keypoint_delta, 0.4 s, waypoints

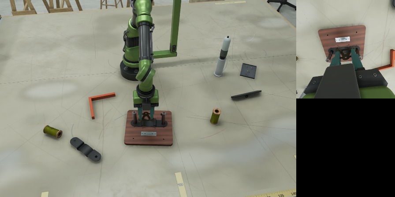R -10 773 657, 0 100 1, -100 0 -6, 35. Camera 1652, 0 72 70, 100 0 0

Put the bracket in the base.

R513559486490501495510501504
